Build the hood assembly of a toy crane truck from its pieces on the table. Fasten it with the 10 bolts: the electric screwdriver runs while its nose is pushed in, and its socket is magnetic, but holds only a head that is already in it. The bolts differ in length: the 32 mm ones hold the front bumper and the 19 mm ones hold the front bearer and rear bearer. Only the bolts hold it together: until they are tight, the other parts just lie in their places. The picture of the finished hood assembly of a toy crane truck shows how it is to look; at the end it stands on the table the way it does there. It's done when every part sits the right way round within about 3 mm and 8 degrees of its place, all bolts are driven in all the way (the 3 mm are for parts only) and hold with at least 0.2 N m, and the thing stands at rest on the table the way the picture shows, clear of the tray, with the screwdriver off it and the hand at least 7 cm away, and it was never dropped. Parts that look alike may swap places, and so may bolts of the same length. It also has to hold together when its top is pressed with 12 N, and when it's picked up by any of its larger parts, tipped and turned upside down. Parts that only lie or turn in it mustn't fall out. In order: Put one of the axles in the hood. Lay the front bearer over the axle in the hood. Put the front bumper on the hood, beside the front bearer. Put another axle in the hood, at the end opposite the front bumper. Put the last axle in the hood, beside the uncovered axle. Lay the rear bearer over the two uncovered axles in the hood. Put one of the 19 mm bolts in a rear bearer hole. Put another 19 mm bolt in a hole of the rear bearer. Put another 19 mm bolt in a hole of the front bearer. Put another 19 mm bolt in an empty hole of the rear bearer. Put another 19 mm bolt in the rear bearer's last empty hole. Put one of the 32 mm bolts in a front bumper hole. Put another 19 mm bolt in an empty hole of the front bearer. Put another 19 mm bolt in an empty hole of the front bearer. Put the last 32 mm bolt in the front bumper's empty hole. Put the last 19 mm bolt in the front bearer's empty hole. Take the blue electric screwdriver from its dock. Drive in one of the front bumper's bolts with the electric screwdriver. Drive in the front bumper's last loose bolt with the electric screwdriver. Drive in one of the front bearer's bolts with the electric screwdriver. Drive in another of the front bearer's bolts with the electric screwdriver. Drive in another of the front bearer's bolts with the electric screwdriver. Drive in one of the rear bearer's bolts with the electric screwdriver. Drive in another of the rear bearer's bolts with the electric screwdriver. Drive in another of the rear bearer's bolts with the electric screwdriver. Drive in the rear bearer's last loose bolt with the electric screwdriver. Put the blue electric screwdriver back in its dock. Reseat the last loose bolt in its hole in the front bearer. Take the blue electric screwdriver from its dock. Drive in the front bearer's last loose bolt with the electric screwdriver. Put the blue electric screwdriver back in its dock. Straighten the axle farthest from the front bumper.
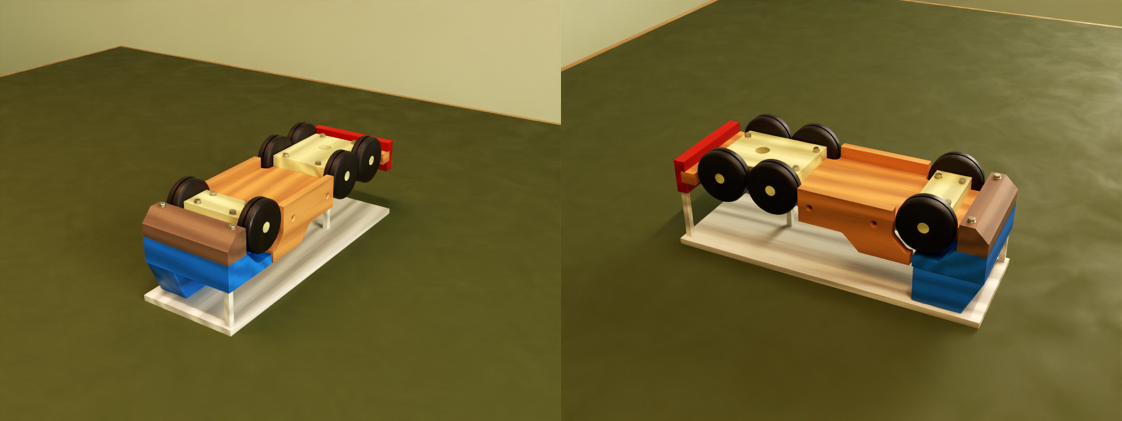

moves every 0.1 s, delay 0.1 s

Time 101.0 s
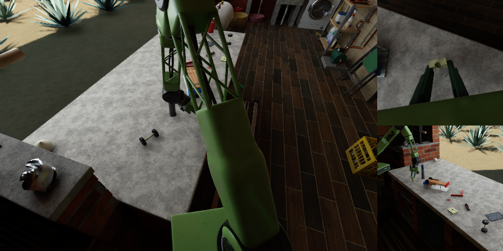C547 R510672435558579522535500407031e489513386 E492548

R500508500
R500505500
R500503500500500500515
R500501500500500500511
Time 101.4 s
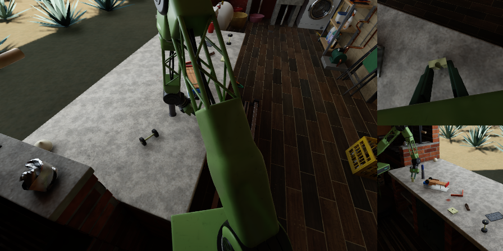C547 R510675435557579521535500407033e488515388 E492548

hold
hold
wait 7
R500500500500500501500
R500500500499500503500
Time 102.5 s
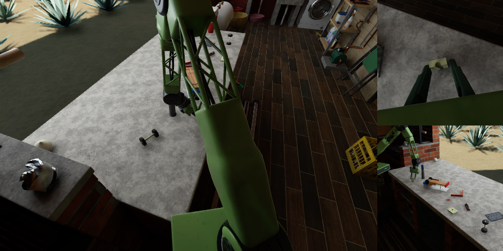C547 R510675435557579521536500407042e489515388 E492548

R500500500497500507500
R499500500495500513500
R499499499494500518500
R499499499494500518500
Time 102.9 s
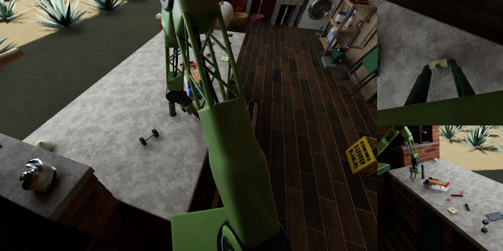C547 R509675435542589515535500407042e497510386 E492548

R498499500494500516500
R498499500494500516500
R499499499495500514500
R499500499496500513500
